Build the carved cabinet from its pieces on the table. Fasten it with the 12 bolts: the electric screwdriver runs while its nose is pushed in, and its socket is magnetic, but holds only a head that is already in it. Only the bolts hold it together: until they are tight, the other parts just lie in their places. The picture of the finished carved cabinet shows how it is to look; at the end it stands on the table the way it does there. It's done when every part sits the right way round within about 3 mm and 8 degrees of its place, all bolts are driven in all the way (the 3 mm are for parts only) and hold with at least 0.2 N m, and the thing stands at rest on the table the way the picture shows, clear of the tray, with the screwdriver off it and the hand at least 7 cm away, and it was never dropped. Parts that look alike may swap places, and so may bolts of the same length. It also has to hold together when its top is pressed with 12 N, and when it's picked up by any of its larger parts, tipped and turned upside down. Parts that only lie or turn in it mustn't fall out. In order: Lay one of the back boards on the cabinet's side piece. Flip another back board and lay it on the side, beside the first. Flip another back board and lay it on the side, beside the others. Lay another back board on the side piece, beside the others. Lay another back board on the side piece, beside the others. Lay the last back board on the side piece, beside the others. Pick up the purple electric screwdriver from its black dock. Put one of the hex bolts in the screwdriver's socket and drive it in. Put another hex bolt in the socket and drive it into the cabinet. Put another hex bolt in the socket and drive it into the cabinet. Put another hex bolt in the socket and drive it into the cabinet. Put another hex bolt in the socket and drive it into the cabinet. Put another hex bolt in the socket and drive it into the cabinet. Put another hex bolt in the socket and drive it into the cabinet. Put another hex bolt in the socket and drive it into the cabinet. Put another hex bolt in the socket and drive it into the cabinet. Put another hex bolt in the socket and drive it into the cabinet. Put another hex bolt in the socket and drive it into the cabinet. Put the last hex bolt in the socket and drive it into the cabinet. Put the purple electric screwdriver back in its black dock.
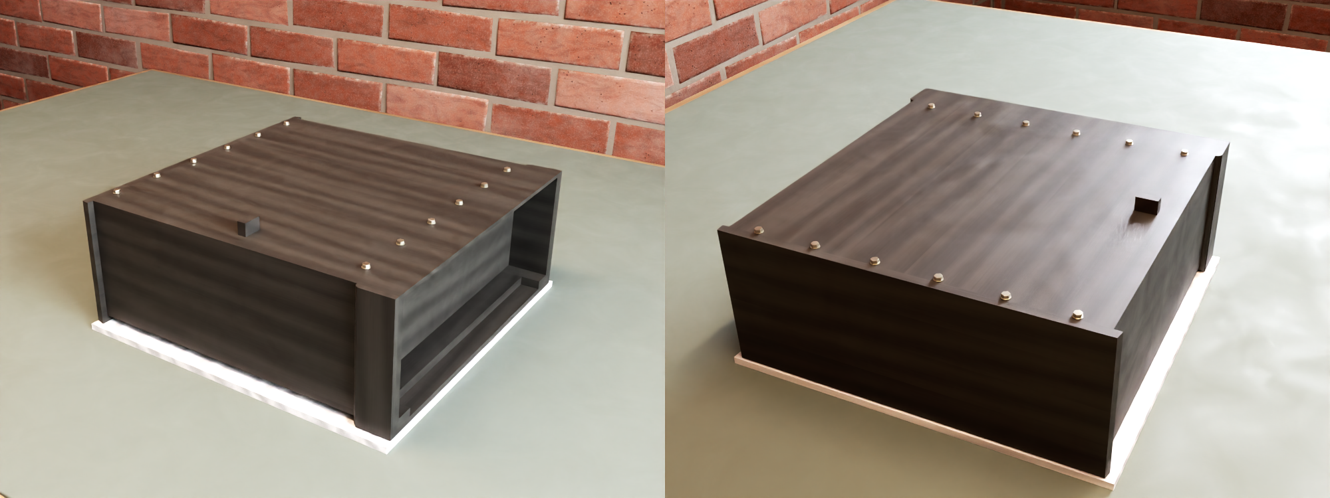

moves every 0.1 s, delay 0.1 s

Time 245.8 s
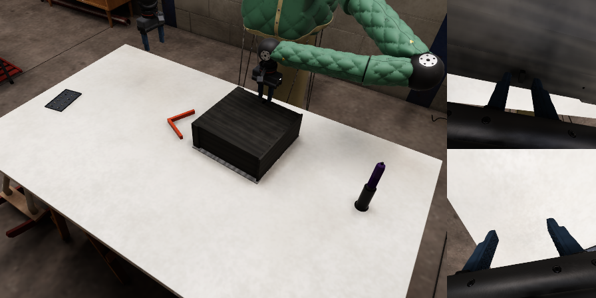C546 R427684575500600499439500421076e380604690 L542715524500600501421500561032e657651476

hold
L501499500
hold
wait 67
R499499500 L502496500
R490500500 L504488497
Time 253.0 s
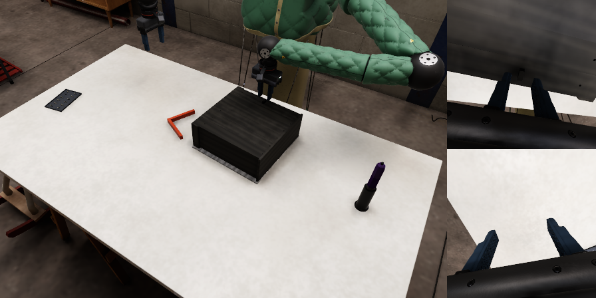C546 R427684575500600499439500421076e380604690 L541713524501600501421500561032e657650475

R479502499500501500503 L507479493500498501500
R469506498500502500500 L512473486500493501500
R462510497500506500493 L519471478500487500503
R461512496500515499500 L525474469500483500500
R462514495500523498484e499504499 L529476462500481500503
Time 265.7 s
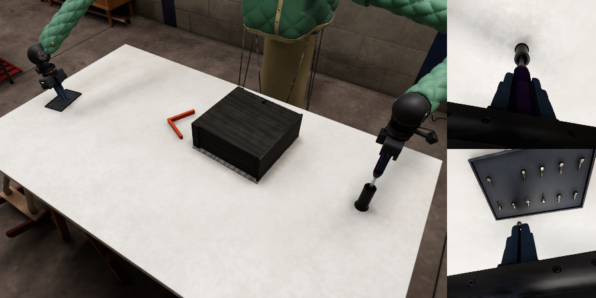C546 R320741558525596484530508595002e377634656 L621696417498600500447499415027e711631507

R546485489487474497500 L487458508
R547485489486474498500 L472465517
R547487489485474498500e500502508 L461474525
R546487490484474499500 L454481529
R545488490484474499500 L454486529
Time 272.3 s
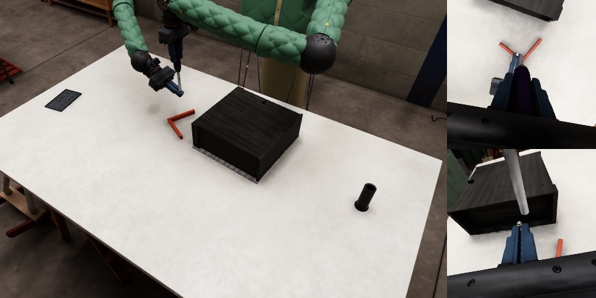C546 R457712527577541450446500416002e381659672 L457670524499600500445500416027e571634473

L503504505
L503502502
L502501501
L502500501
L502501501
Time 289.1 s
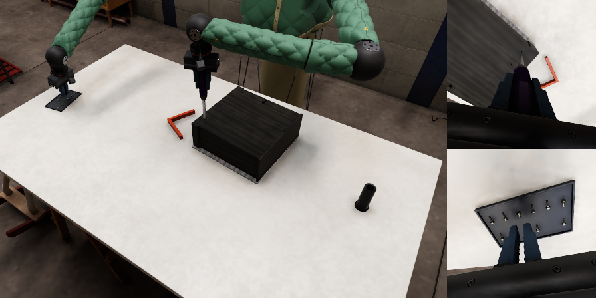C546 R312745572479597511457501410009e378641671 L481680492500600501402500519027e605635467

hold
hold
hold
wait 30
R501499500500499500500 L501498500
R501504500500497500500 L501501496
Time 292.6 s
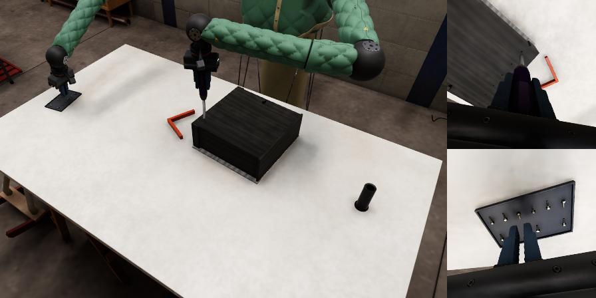C546 R312745572479597510457501410009e378641671 L481680493500600501402500519027e605635467

R501509500499496501500 L501503494
R501510500 L501502496
R501508500500499500500 L501500499
R501504500
R501501500 L502499501
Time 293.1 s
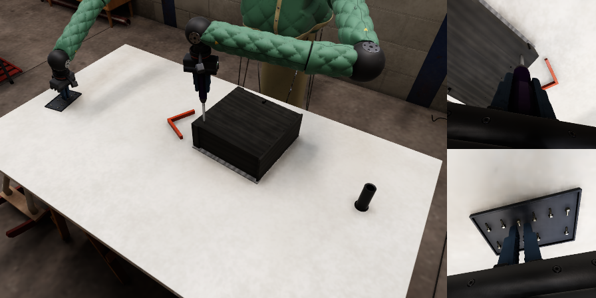C546 R312750571479597509461500408009e378643670 L481681491500600501402500519027e605636467

R501500500
R501500500
hold
hold
hold
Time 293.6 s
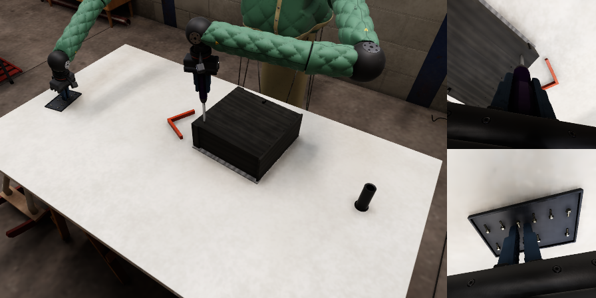C546 R312750571479597509461500408009e378643669 L481681491500600501402500519027e605636467

hold
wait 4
R501499500500500501491 L501499500
L501501500
L501503500
L502502500
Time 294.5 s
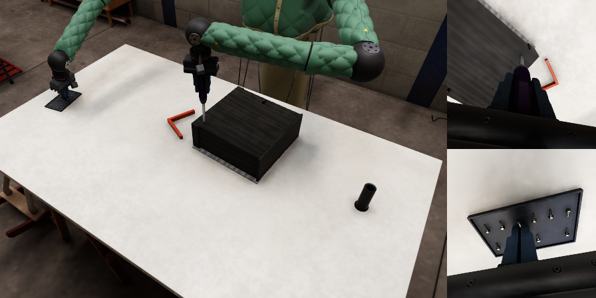C546 R312750571478597509461500408002e378643669 L481682491500600501402500519027e605637467

hold
L501501500
L501502500
hold
hold
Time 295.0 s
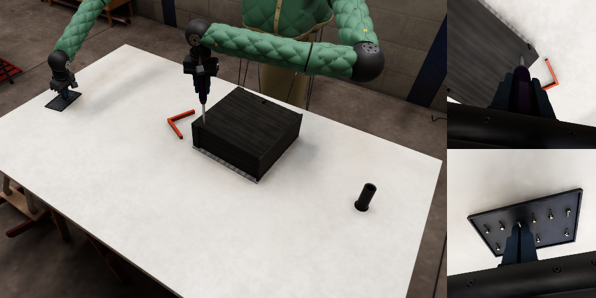C546 R312750571478597509461500408002e378643669 L481683491500600501402500519027e605637467

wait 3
L501499501
L501496501
L501495501
L501496501
hold
hold
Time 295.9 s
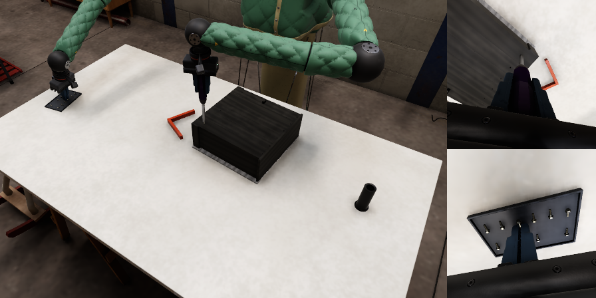C546 R312750571478597509461500408002e378643669 L481682491500600501402500519027e605637467

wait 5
L503499500
L504501500
hold
L502500500
L501499500
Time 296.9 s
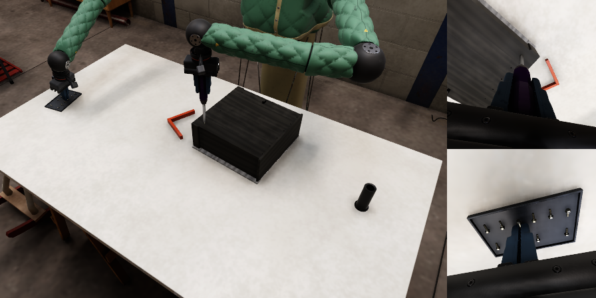C546 R312750571478597509461500408002e378643669 L481683491500600501402500519027e606637467

L500500500
hold
hold
hold
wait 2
L501498501499500501500
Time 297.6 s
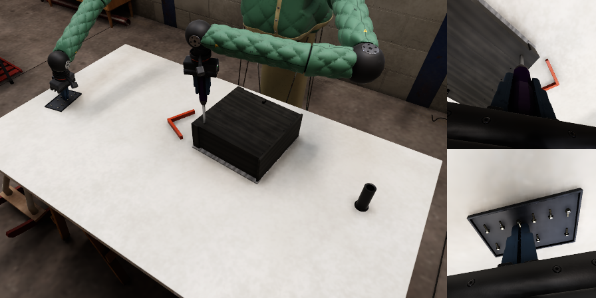C546 R312750571478597509461500408002e378643669 L481683491500600501402500519027e605638467

R503498500
R509491498 L501499500
R516482495500499499500 L501500500
R526477492499499496500 L502501500
R537476490498500493500e499493499 L502503500
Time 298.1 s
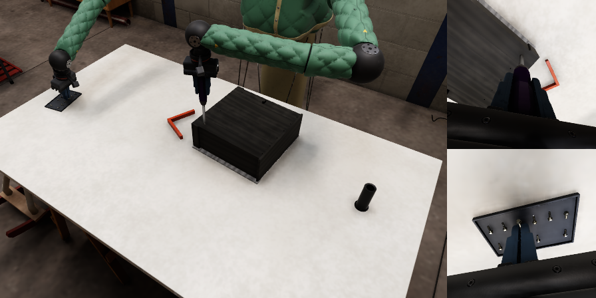C546 R314748570478597509462500408002e378642671 L481684491500600501402500519027e605638467

R547479488497500489500 L502505500
R553483485496499486500 L501505500
R554486483495499485500 L501505500
R554487482495499484500
R555486482495500484500 L501504500
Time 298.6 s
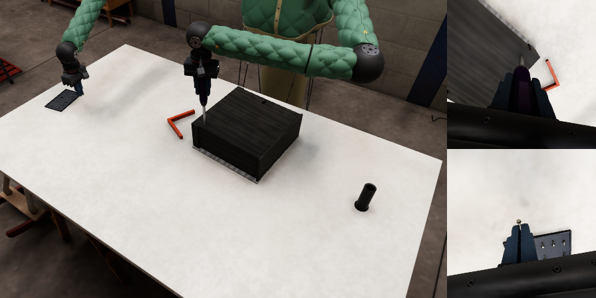C546 R335739564494600504463501407002e378639675 L481685491500600501402500519027e605639467

R558485482495499484500e500503493 L501504500
R557487484495499484500
R557487485494499484500 L502504500
R556488486494500484500
R556487486495500484500
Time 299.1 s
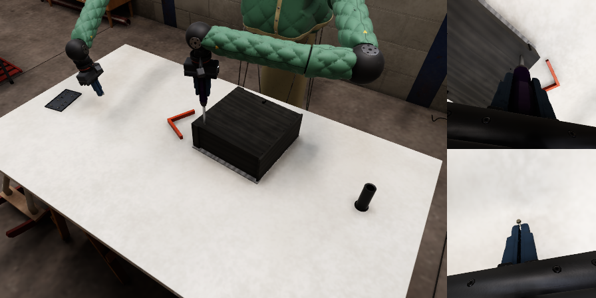C546 R362733555520598495464503407002e378640676 L481685491500600501402500519027e605639467

R556486483495499484500e501508490
R556486482494499484500 L501504500
R557484482494499484500
R556485485494500484500
R556485485494500485500e501511489
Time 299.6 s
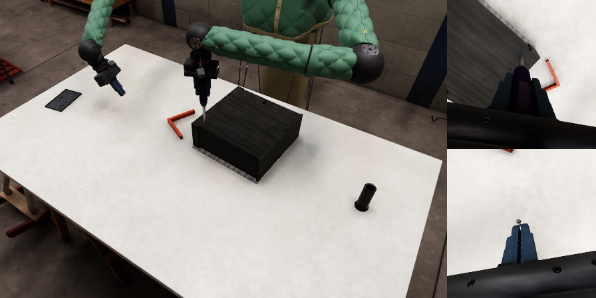C546 R393726546548586486467503406002e378643676 L481685491500600501402500519027e605639467

R558486485494499484500 L502504500
R557487482494499484500
R556489480494500484500
R555488481494500485500e503519480
R555487483494500485500
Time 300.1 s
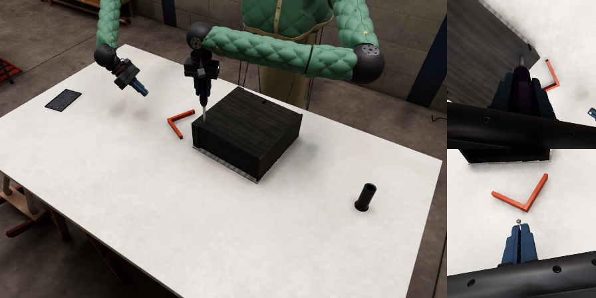C546 R421720537569569478468502405002e379649672 L481685491500600501402499519027e606639467

R555486485494500485500
R554487487494500485500
R548489488495500487500 L501503500
R543491489496500490500e506519482
R532492490497500494500
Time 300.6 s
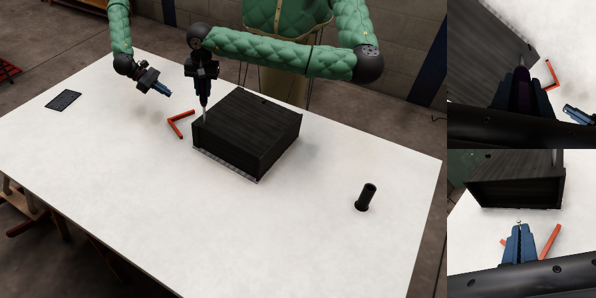C546 R448714530584547473469501405002e381659666 L481686491500600501402500519027e605639467

R524495492499500496500
R513497495 L502504500
L502504500
hold
L501504500
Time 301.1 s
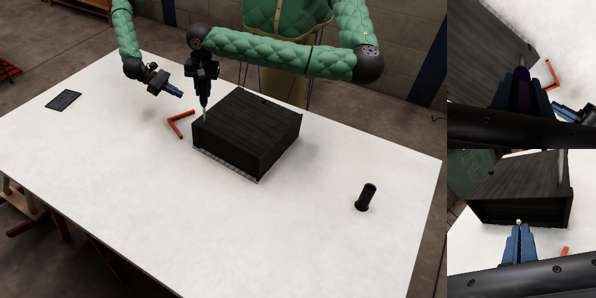C546 R458712526587541472469501405002e382662662 L481686491500600501402499519027e605639467

hold
L501504500
hold
L501505501
hold
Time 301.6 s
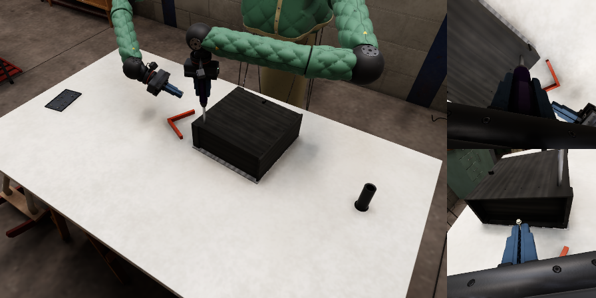C546 R457712526587541472469500405002e382662662 L481686491500600501402500519027e605639467

hold
L502504500
hold
hold
hold
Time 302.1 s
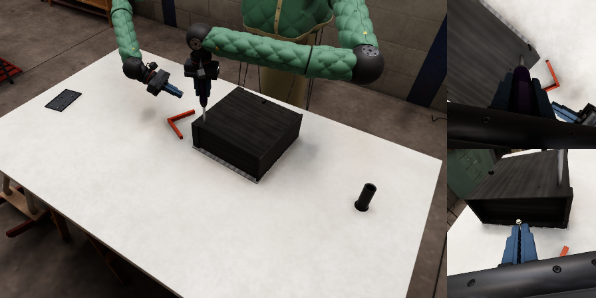C546 R457712526587541472469500405002e382662662 L481686491500600501402500518027e605639467

hold
hold
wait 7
L501499500
L501492500
L500485502
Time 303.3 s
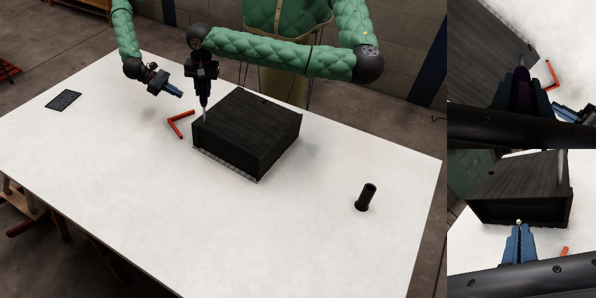C546 R457712526587541472469500405002e382662662 L481686491500600501402500519027e605639467

L497479506
L491472516e481488500
L484470526
L478472536
L474477542
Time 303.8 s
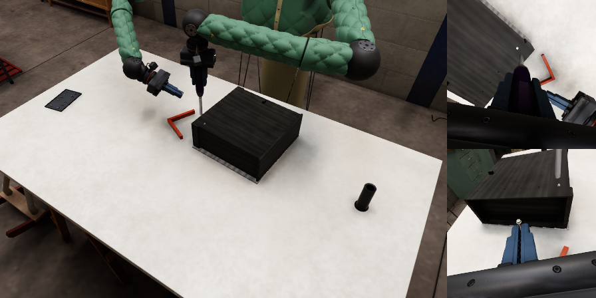C546 R457712526587541472469501405002e382663662 L477676496499600500402499519027e599634467

L473481546e455493508
L475484546
L477488545
L480497542
R502498500 L484501532
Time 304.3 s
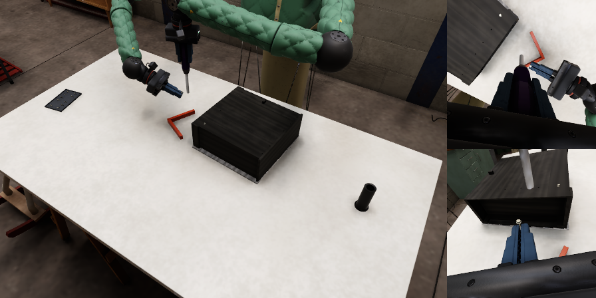C546 R457713526587541472469501405002e383661662 L464667519500600500402500519027e579630471

L491507521
L497507509
hold
hold
hold
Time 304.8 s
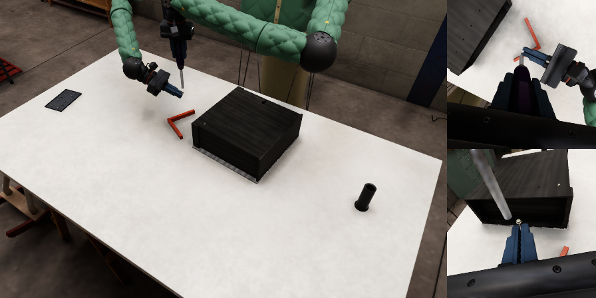C546 R457713526587541472469501405002e383661662 L459670528499600500402499519027e571632473

hold
hold
hold
hold
hold
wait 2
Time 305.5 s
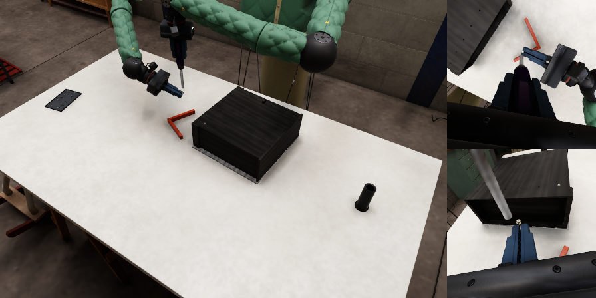C546 R457713526587541472469501405002e383661662 L459670528499600500402499519027e571632473

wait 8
L501499499
L500501495
L499502493
L500502494
L501502497
L501501500500500500500
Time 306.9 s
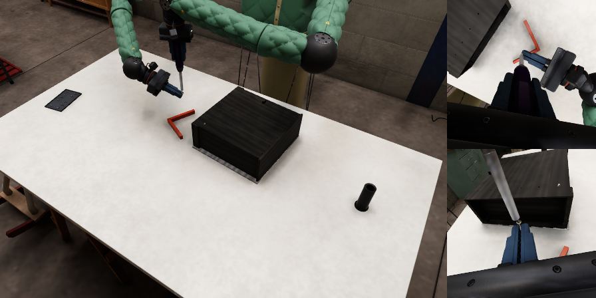C546 R457713526587541472469501405002e383661662 L458671526499600500402499519027e572633473

L501500501
R501498501 L501500501
L502500501
hold
hold
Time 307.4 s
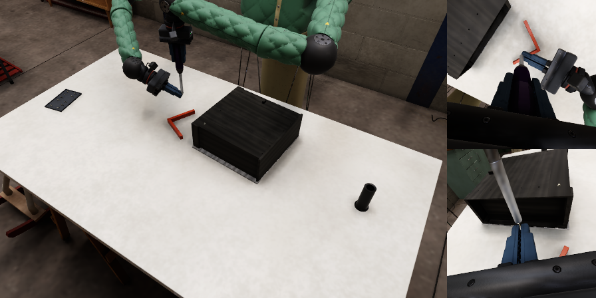C546 R457712526587541472469500405002e383661662 L458673526500600500402500519027e572634473

hold
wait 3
L501498500500498500500
L501498500500490500500
L501498500500480500500
L502499501500474500500
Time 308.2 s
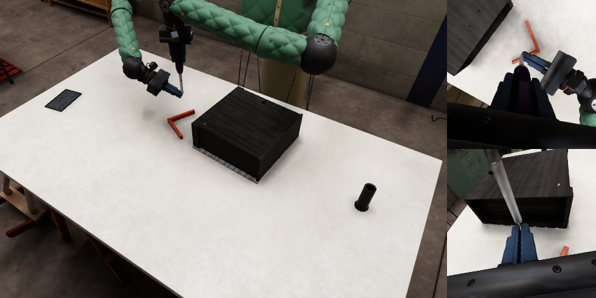C546 R457712526587541472469500405002e383661662 L458673526500600501400500510027e571634473

L502499501500472500500
L502499501500471500500
L502498501500470500500
L502498501500471500500e497503501
L501498500500471500500
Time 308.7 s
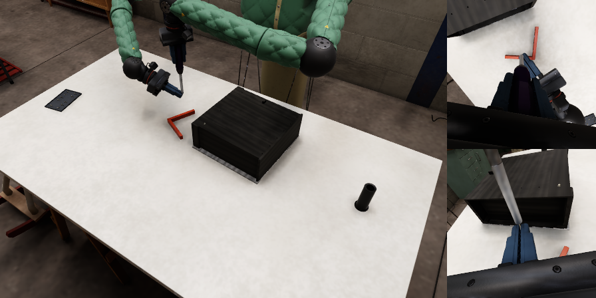C546 R457712526587541472469500405001e383661662 L458673526499600500406499465027e571636474

L501497500501471500500
L502497500500471500500
L502498501500473500500
L502498500500477500500
L502498500500486500500
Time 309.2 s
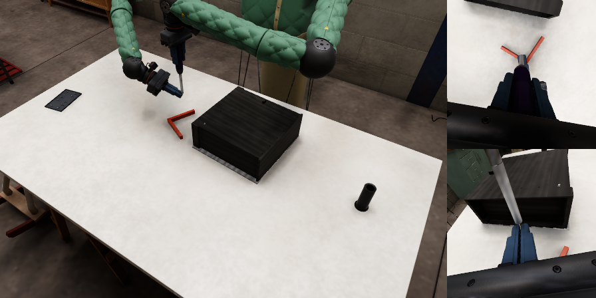C546 R457712526587541472469500405001e383661662 L458673526499600500439500421027e571637474

hold
hold
hold
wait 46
R502499500499500500514
R502499500499500500507
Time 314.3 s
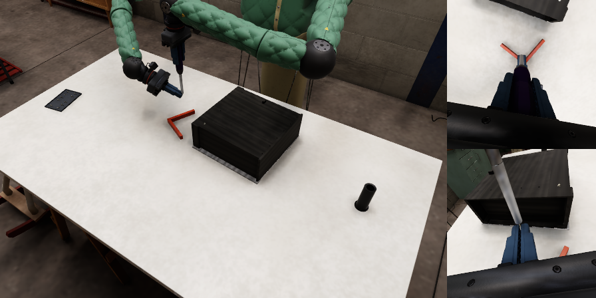C546 R457712526587541472469500405002e383661662 L458673526499600500445500416027e572638474

hold
hold
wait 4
R501498501
R495499503 L502492501
R486501506 L502484501
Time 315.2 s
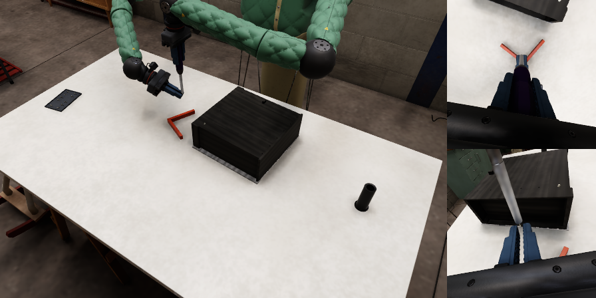C546 R458713526587540471469500405007e383662662 L458673525499600500445500416027e572638474

R476502509 L510483495
R470502511 L522491486e520496494
R464503512503501501500 L533499477
R461504512506502501500 L538505472
R458505512513506500500 L541510468
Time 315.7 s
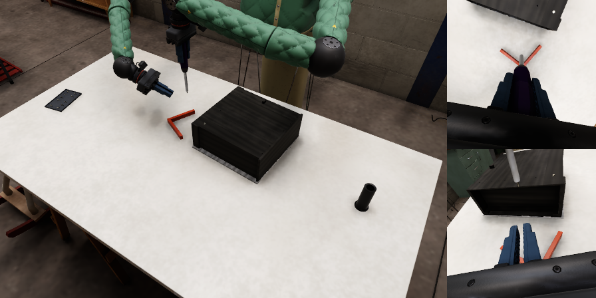C546 R445714530587541471468501405007e382660668 L465669521499600500445499416027e580635471

R459505513520510500500e496486504 L541511467
R459505513525513500500 L538511470
R461504513526514500500 L534511476
R462503513526515501500 L525511483
R462502514526515501500 L517512489
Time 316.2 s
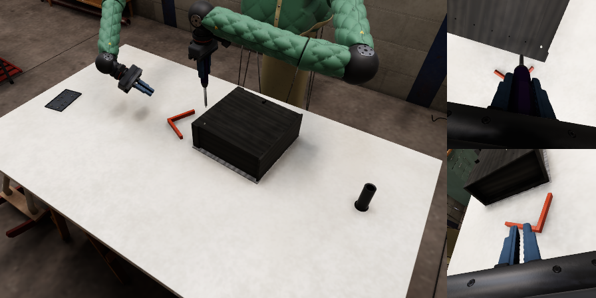C546 R423717537582550472453532418007e380652674 L484676505499600500445499416027e603639467

R462502513525516501500 L510509496
R464504512524517501500e497487496
R464504512524518501500
R463503512524518501500
R465504511523518501500
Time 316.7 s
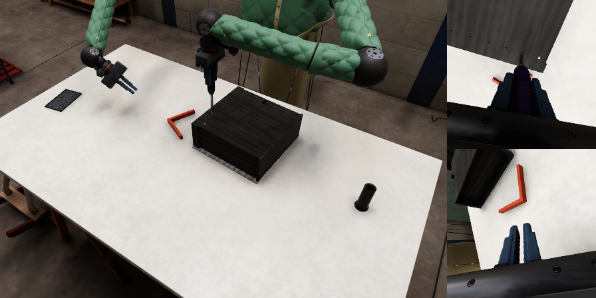C546 R403720543574562474434561457007e379643677 L489680502499600500445500416027e609641467

R465504510522519502500
R464504511521520502500
R463503511521520502500e498491491
R462504511521521502500 Le495498500
R462504511521522503500
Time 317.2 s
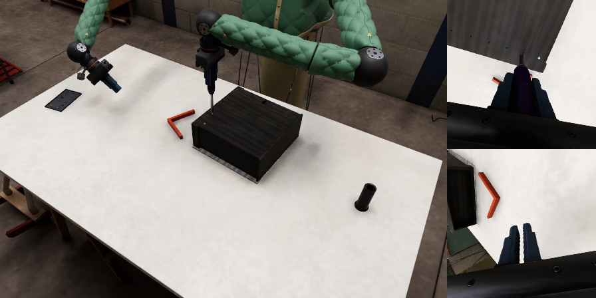C546 R384723549565573477427567507007e378638678 L489680502499600500445499416027e609641467

R463504512520522503500
R464504513519522503500
R465504512518523503500
R465505512518524503500
R465507512517524503500
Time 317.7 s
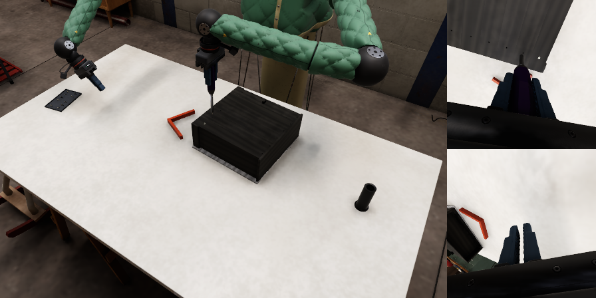C546 R365726555553582481437554556007e377634677 L489680502499600500445499416027e609640467

R466507512516524504500
R465508512516525504500
R463507511515526504500e499498481
R461506511514526504500
R462505512513526505500
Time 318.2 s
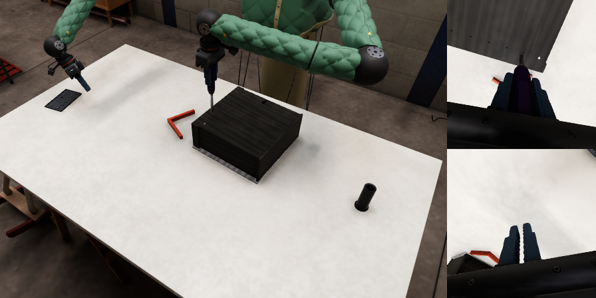C546 R346731561542590485469530590007e377631674 L489680502499600500445499416027e609640467

R464505513513526505500
R463506514513527505500
R463507513512527505500
R463508513510526505500
R464511513508520504500
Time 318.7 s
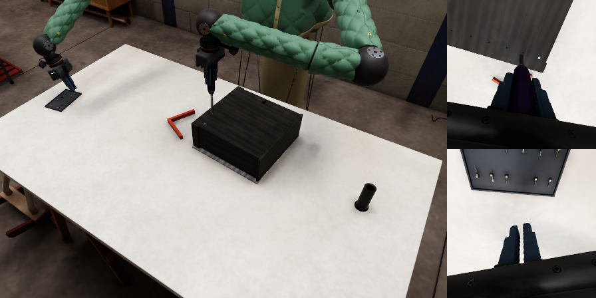C546 R326735567529595489513507599007e377630670 L489680502499600500445499416027e609640467

R464514514505514503500e502514468
R471516510503507502500
R480515507
R492512503500500501500
R497503502
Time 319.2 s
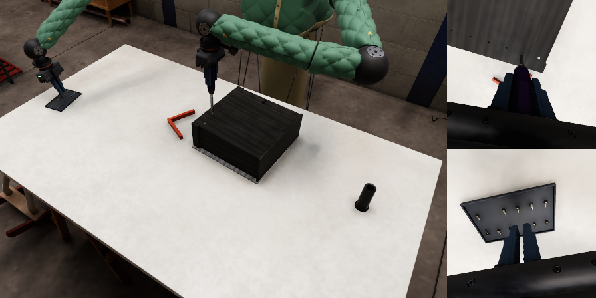C546 R309743572523597492535500594007e377635661 L488680502499600500445499416027e609640467

R501498501
hold
hold
L501498500
hold
